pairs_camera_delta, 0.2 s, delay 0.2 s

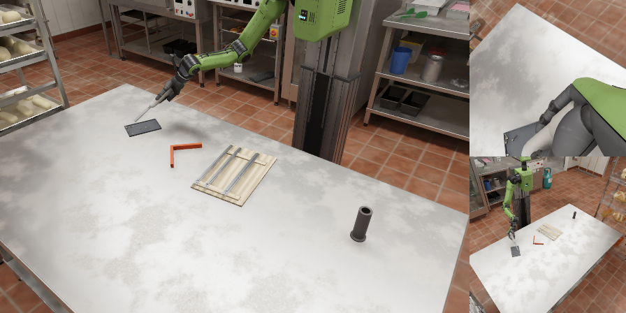R -341 -256 1575, -68 72 -11, -11 5 99, 21, tips 17 17 124, 25 52 125, 8 54 126, -10 43 56. Base. Camera 845, 0 -81 -59

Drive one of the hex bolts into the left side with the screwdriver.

position x=+0 y=+32 z=+21 rotation rx=+0.0 ry=+0.0 rz=+0.1 grip=-15 thumb thumb_x=+2 thumb_y=+21 thumb_z=-4 index index_x=-2 index_y=-7 index_z=-3 middle middle_x=-2 middle_y=-12 middle_z=-6 | base forward=+0 left=+0 turn_left=+0.0
